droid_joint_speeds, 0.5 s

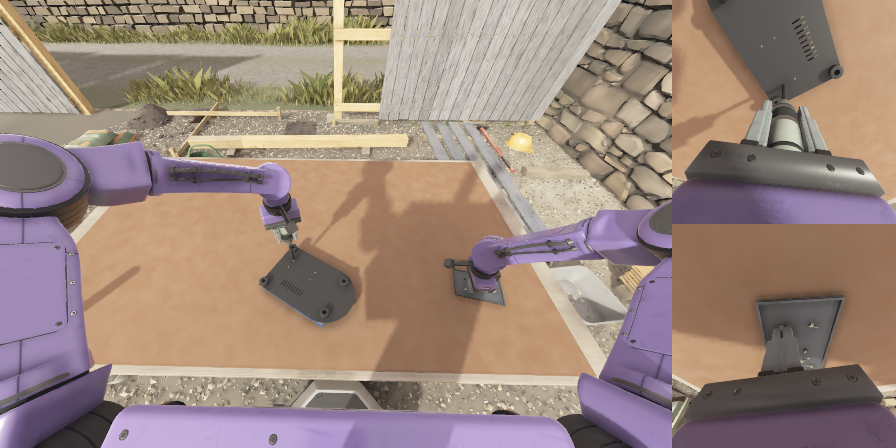R joints 120 38 5 99 -65 -39 142, 448 -430 18, -1 -21 -98, 100 -8 0, 2. L joints 122 24 40 94 -39 -67 85, 530 156 172, 0 0 -100, -34 94 0, 35. Torso joints 767. Base. Camera 127 2 718, 64 1 -77, 2 -100 0

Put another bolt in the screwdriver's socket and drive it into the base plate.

[0.00, 0.00, 0.00, 0.00, 0.01, 0.00, 0.00, 1.00, -0.01, 0.00, -0.01, -0.01, -0.01, 0.02, -0.01, 0.89, 0.000, 0.000, 0.000, 0.000]
